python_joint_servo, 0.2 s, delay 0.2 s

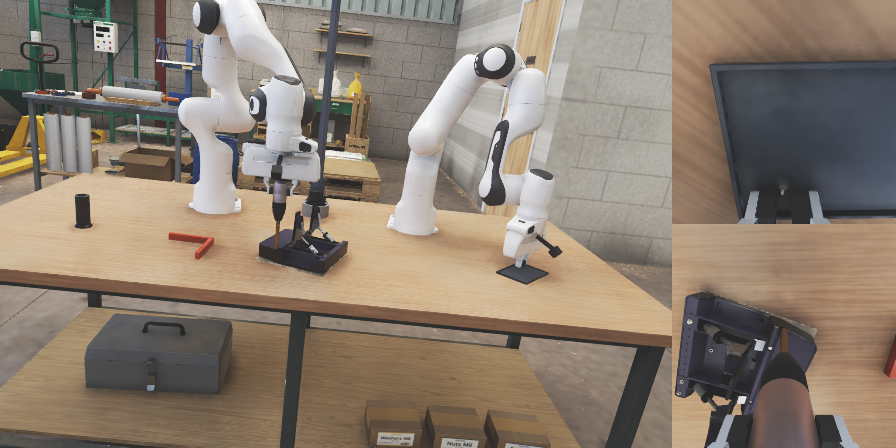R joints 16 7 15 130 -2 43 34, 516 -84 209, 0 1 -100, -2 -100 -1, 37. L joints -73 24 18 148 -42 11 -152, 345 658 18, 1 0 -100, 68 -73 0, 9. Camera 1781 46 527, -95 2 -30, -1 99 10
right.servo_j([0.277, 0.125, 0.268, 2.262, -0.042, 0.754, 0.592])
right.gripper.move(0.037)
left.servo_j([-1.271, 0.426, 0.311, 2.589, -0.725, 0.188, -2.656])
left.gripper.move(0.009)

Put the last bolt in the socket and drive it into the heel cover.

right.gripper.move(0.027)
left.servo_j([-1.262, 0.432, 0.301, 2.587, -0.733, 0.184, -2.648])
